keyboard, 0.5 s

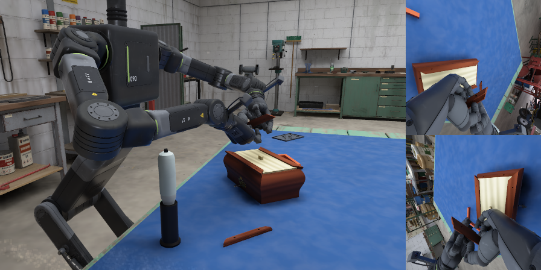R 161 193 952, 45 -11 89, 47 87 -13, 20, tips 17 22 107, 17 71 108, 6 43 74, -10 40 66, -21 39 60. L 177 183 937, -36 0 -93, -44 -88 16, 8, tips 17 -31 106, 18 -63 107, 6 -45 63, -10 -43 56, -22 -42 51. Base. Camera 401, 0 24 97, 100 1 0

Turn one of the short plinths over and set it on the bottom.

R> d3 r1 w8 L> x8
